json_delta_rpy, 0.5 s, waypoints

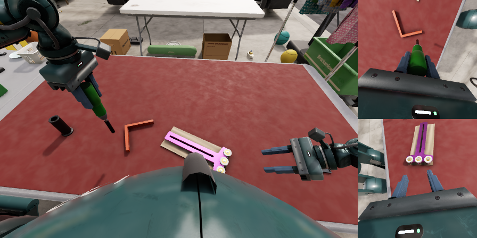R 326 -259 867, 10 78 -61, 99 -13 0, 50. L 381 276 1041, 1 0 -100, -100 8 -1, 37. Base. Camera 105 8 1323, 63 6 -78, 10 -100 0

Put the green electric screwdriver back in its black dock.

{"right": {"position": {"x": 0.1, "y": -0.8, "z": 0.1}, "rotation": {"roll": 0.1, "pitch": 0.0, "yaw": 0.0}}, "left": {"position": {"x": 33.7, "y": 179.8, "z": 18.7}, "rotation": {"roll": 0.6, "pitch": 0.2, "yaw": 0.0}, "grip": 0.13}, "base": {"forward": 0.0, "left": -0.1, "turn_left": 0.0}}
